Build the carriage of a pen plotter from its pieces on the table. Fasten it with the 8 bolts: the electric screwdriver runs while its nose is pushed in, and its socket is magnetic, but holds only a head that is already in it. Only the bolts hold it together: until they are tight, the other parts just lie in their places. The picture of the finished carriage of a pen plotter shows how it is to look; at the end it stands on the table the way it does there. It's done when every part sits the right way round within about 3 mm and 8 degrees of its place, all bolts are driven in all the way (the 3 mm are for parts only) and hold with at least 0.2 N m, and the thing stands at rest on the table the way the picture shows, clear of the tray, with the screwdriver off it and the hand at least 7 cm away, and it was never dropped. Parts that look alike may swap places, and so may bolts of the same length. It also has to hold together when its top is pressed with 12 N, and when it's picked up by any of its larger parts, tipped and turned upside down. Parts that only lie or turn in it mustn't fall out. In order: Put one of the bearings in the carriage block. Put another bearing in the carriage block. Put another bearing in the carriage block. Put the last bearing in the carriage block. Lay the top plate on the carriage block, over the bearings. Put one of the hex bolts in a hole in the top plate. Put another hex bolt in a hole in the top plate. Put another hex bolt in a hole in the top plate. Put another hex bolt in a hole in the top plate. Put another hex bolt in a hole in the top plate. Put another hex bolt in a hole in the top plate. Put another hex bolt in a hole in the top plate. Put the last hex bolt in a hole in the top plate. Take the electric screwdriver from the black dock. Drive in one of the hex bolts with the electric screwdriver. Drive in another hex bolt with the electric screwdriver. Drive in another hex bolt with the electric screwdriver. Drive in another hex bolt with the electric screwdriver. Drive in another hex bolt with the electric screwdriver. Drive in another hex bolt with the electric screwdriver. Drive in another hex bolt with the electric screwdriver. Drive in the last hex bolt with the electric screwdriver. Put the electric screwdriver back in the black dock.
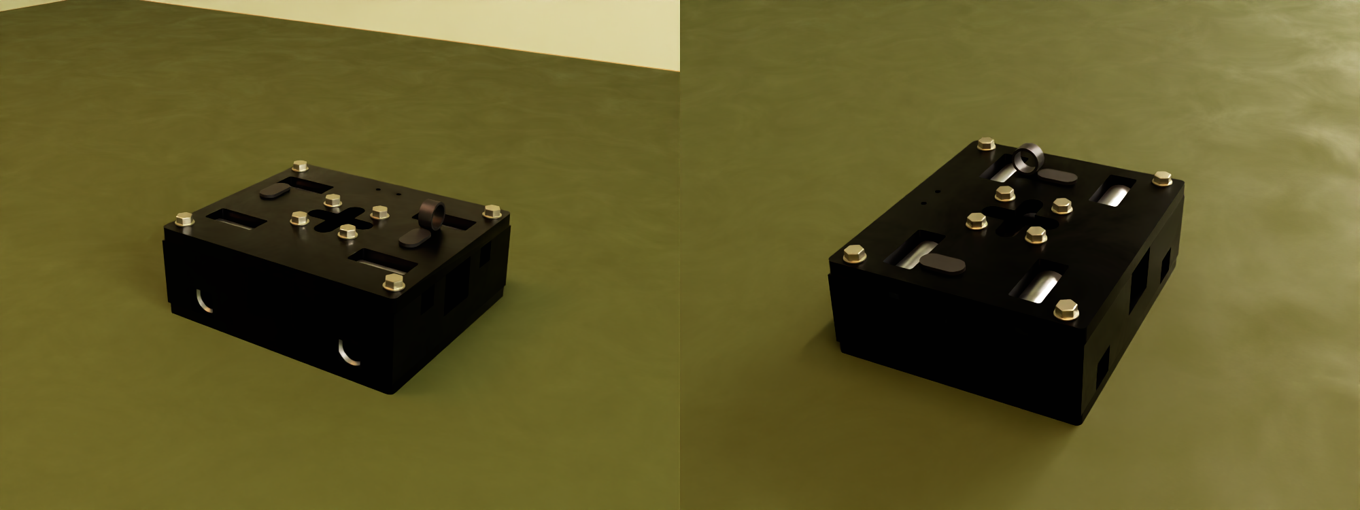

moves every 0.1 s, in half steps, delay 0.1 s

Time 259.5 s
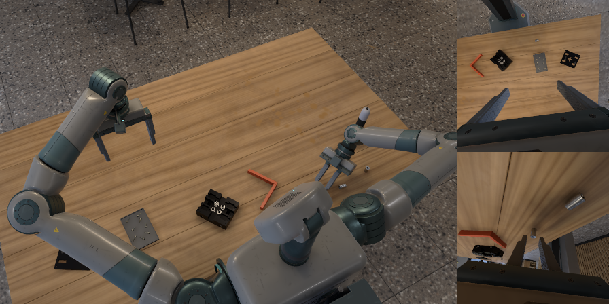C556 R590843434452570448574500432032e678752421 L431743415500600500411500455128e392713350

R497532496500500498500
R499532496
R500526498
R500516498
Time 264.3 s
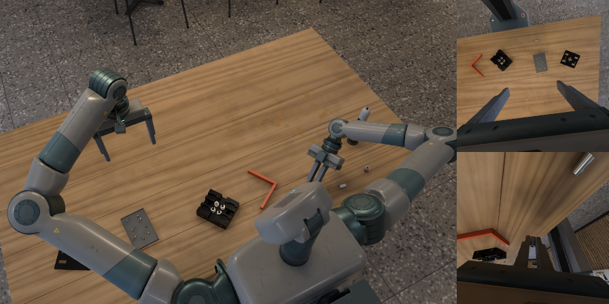C556 R578835431463570438567474430015e670755431 L431743415500600500411500455128e392713350

R374470470476518421500e334522618
R376472470488518419500
R378476472498518417500
R381486473508520416500
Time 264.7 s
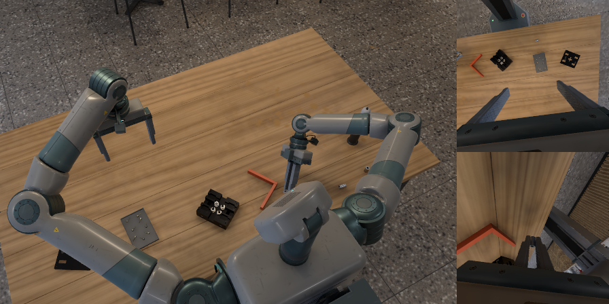C556 R558831426487570430541440432015e645760450 L431743415500600500411500455128e392713350

R381494475518522418500e286478572
R383500477529524421500
R388502478535524424500
R392504482544526429500
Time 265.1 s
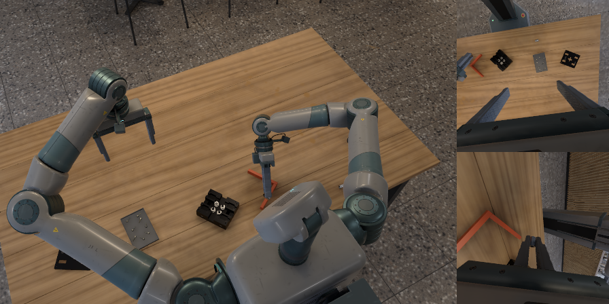C556 R539830423513575435503434425015e612757462 L431743415500600500411500455128e391713350

R397504485551526434500e286452502
R399506487558528441500
R401506489561528446500
R412512491558524457500
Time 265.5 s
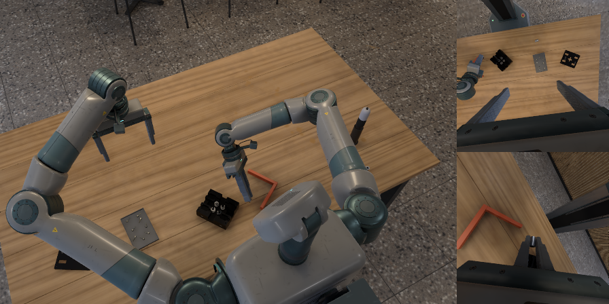C556 R521831420536580452470461413015e578750464 L431743415500600500411500455128e391713350

R428518493550520466500
R451526495535514479500
R473532498521508489500
R490528500509504495500e465512485
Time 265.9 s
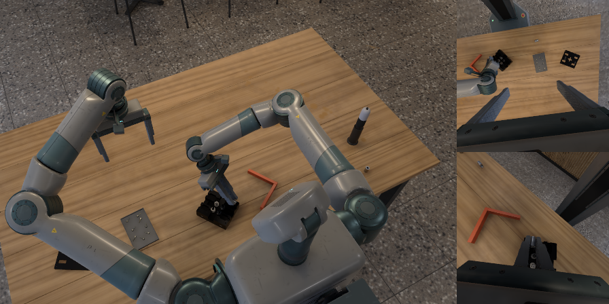C556 R508833419549582470454495411015e552746458 L431743415500600500411500455128e391713350

R500522500
R502512500
hold
R502502498
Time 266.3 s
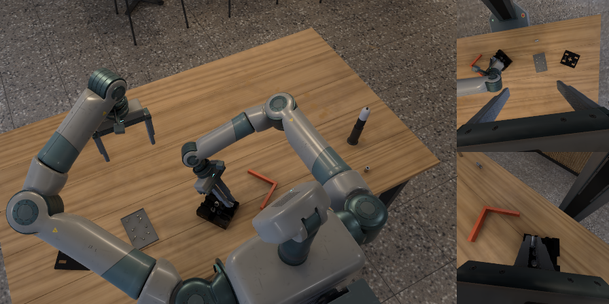C556 R507838419551582473453500412015e548747456 L431743415500600500411500455128e392713350

hold
hold
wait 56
R504500499
R504504499502502500500
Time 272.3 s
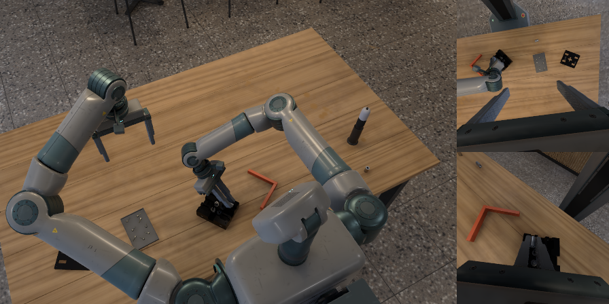C556 R507838419551582473453500412015e548748456 L431743415500600500411500455128e391713350

R506506499
R506508497
R506508497
R506506497
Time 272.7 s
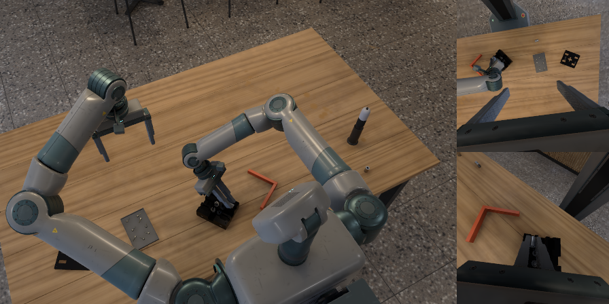C556 R507839419551582473452501412015e548748456 L431743415500600500411500455128e391713350

R506502497500500498500
R506500497495500495500
R504498497492500489500
R504500499491500483500
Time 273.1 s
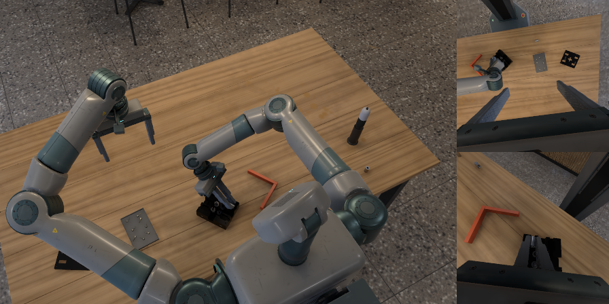C556 R508840419552581472452500412015e548749456 L431743415500600500411500455128e391713350

R504500499491500479500
R504500499491498481500
R504498497492500485500
R504498497495500491500
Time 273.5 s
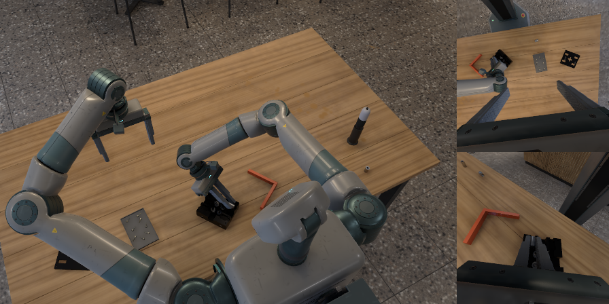C556 R508840419560573468452501412015e544753453 L431743415500600500411500455128e391713350

hold
hold
hold
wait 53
R504498497500500500514
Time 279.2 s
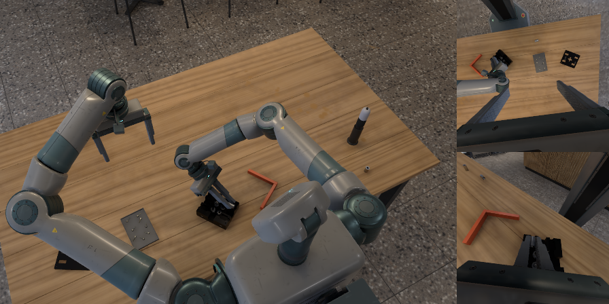C556 R507840419562571467452501412015e542754452 L431743415500600500411500455128e392713350

R504498497500500500506
hold
hold
hold
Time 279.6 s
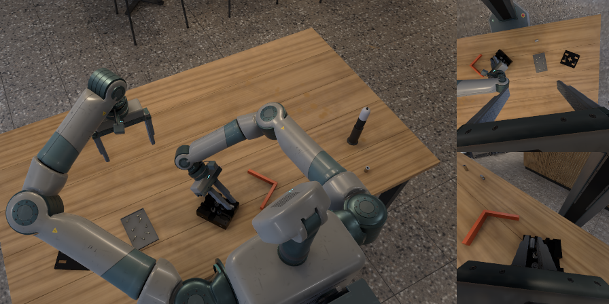C556 R508840419562571467452501412021e542755452 L431743415500600500411500455128e392713350

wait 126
R504496499
R504488499
R508476501500500500505
R516462502502502502500
R537456507502506502506e540462524
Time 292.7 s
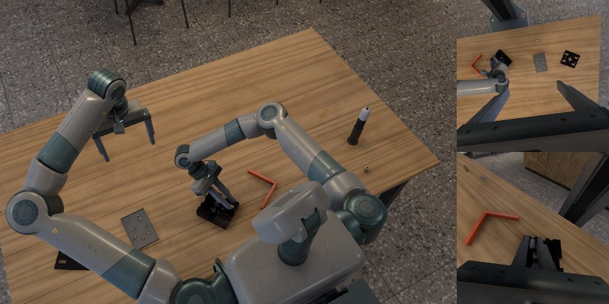C556 R508839419562571467452501412023e542754452 L431743415500600500411500455128e392713350

R565460515505510505500
R594468522507516505508
R615478525509518507500
R625484528511522508504e646462545
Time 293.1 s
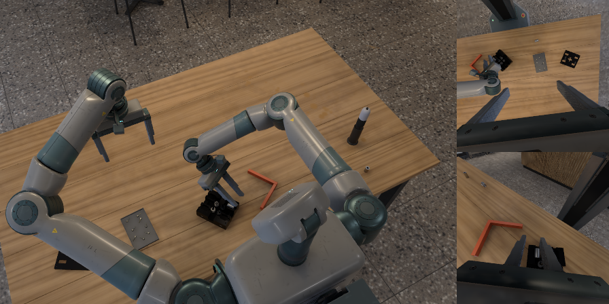C556 R516833421559573466448502415037e553747458 L431743415500600500411500455128e392713350

R630488529511522508500
R630488529511522508500
R634490528509522509500
R634492528509524509500e667472507
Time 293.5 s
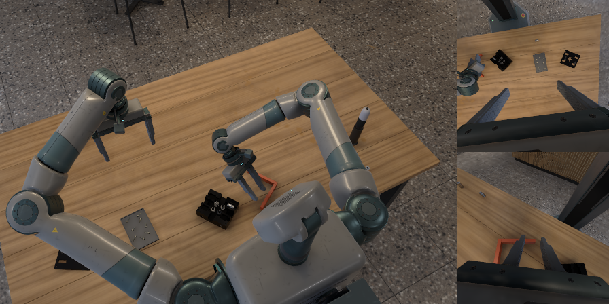C556 R536831426551578464438505422041e577741465 L431743415500600500411500455128e391713350

R636494528509524509500 Le503504506
R636498528509524507500e669478483
R634502530509524507500 Le505510505
R630504531509524507500
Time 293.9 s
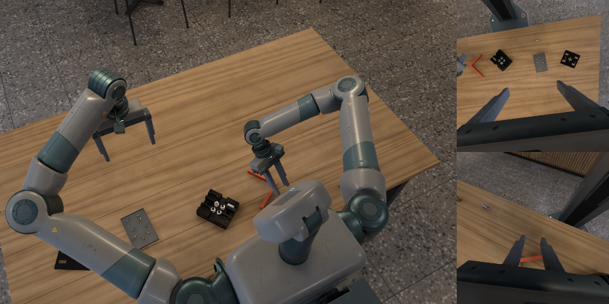C556 R558830431542583463428505431041e606737465 L431743415500600500411500455128e391713350

R630506533509524507500
R632512531507524507500
R632512531507524507500
R632512529507524507500
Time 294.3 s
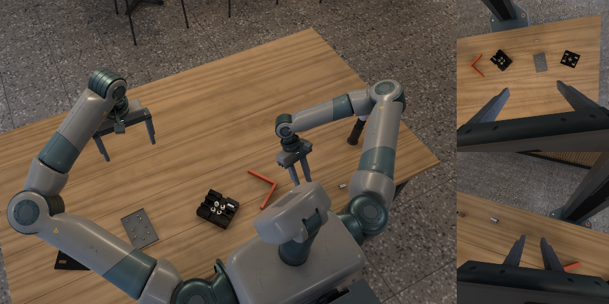C556 R579831436533586461419505442041e633735457 L431743415500600500411500455128e392713350

R630512529507524507500
R627512527507524507500e633526405
R627514525507524507500
R616520521505522505500
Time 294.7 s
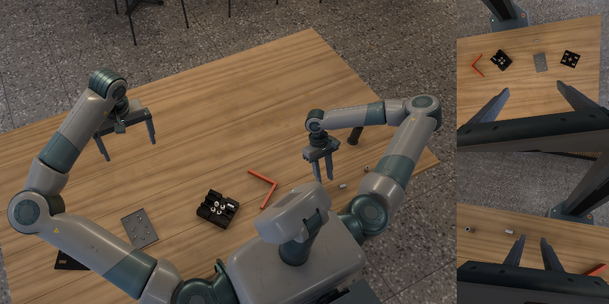C556 R600833442523589460411502454041e658738443 L431743415500600500411500455128e392713350

R597528516505518503500
R570538510503512504500
R541546506502508502500
R521546503
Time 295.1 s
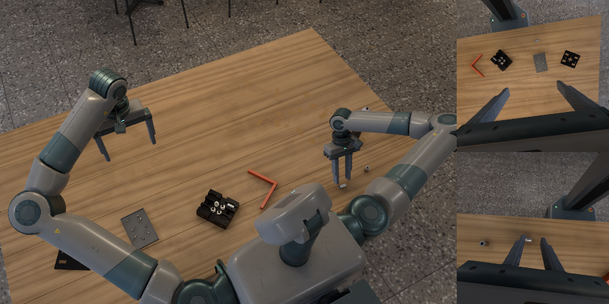C556 R617838445516590460407500464041e672742430 L432743415500600500411500455128e392713350

R506538499
R502526498
hold
hold
